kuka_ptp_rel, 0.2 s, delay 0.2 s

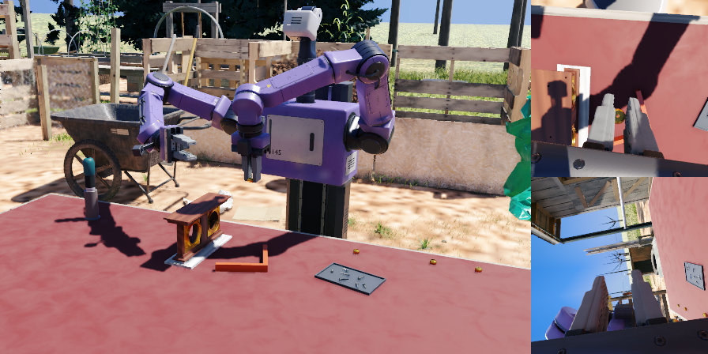R joints 140 62 31 116 61 -36 149, 534 -122 281, 42 91 0, 0 0 -100, 30. L joints 145 6 48 95 1 -86 75, 424 6 203, -14 -1 -99, 2 100 -1, 16. Torso joints 630. Base. Camera 1642 650 593, -86 -43 -27, -45 89 2

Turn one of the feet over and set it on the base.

R: PTP_REL {A1 -0.05, A2 -0.07, A3 0.07, A4 0.00, A5 0.06, A6 0.07, A7 -0.07}
L: PTP_REL {A1 -2.41, A2 -0.98, A3 -0.69, A4 -2.83, A5 5.22, A6 -1.38, A7 4.14}
L: GRIP(11.5)
